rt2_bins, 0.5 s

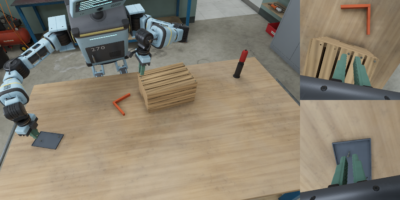R 584 -486 55, -1 0 -100, -93 36 1, 12. L 481 157 238, 2 -16 -99, -100 -9 0, 16. Base. Camera 1342 -26 931, -66 17 -73, 30 95 -4

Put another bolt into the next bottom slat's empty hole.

0 127 126 122 127 128 39 227 128 128 128 128 128 128 218 128 128 128
